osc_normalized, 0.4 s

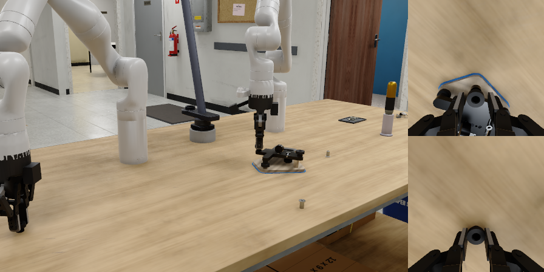R 341 -755 795, 0 0 -100, -71 71 0, 25. L 336 -34 841, 0 0 -100, -71 71 0, 36. Camera 1216 -934 1189, -76 59 -26, 61 79 0

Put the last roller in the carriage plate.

[0.052, 0.201, 0.170, -0.002, -0.003, 0.133, 1.00, 0.060, 0.164, 0.188, 0.005, 0.008, 0.040, 0.16]
